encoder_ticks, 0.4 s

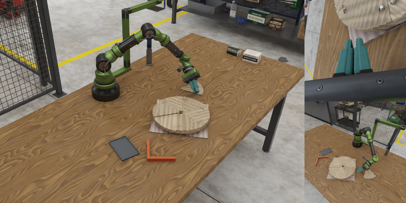R joints -50 51 7 86 -98 80 -23, 444 305 72, 73 -43 -53, -68 -37 -64, 6. Camera 1272 -1065 1079, -53 63 -57, 76 65 2
1482,2624,2129,3026,938,2960,1789,6

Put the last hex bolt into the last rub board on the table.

1428,2665,2106,2984,911,2975,1629,4
